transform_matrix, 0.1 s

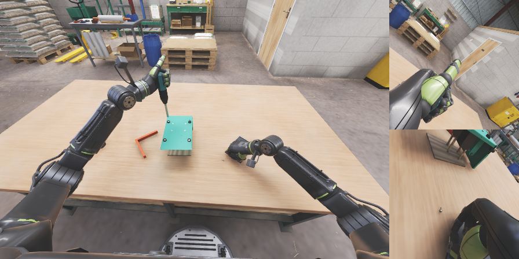R 470 -181 765, 0 0 -100, 66 75 0, 0, tips 18 40 106, 19 51 107, 6 44 68, -10 41 60, -22 40 54. L 624 92 1123, 30 -95 -7, -95 -30 -1, 0, tips 65 -96 79, 23 -33 66, 5 -32 69, -11 -30 69, -29 -45 78. Base. Head 2 47. Camera 103 2 1368, 68 2 -73, 3 -100 0
right matrix: -0.749 0.662 0.000 0.470 0.662 0.749 0.002 -0.181 0.001 0.002 -1.000 0.765; gripper: 0.000; thumb: 0.018 0.040 0.106; index: 0.019 0.051 0.107; middle: 0.006 0.044 0.068; ring: -0.010 0.041 0.060; little: -0.022 0.040 0.054
left matrix: 0.011 -0.952 0.305 0.624 -0.068 -0.305 -0.950 0.092 0.998 -0.010 -0.068 1.123; gripper: 0.000; thumb: 0.065 -0.096 0.079; index: 0.023 -0.033 0.066; middle: 0.005 -0.032 0.069; ring: -0.011 -0.030 0.069; little: -0.029 -0.045 0.078
base: 0.000 0.000 0.000
head: 0.034 0.819

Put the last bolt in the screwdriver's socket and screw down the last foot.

right matrix: -0.783 0.623 -0.006 0.469 0.622 0.783 0.011 -0.178 0.012 0.005 -1.000 0.776; gripper: 0.003; thumb: 0.018 0.033 0.107; index: 0.018 0.060 0.107; middle: 0.006 0.043 0.072; ring: -0.010 0.041 0.062; little: -0.021 0.039 0.057
left matrix: 0.012 -0.952 0.304 0.623 -0.075 -0.304 -0.950 0.092 0.997 -0.011 -0.075 1.124; index: 0.022 -0.037 0.061; middle: 0.005 -0.036 0.062; ring: -0.011 -0.033 0.062; little: -0.029 -0.045 0.076
head: 0.035 0.820
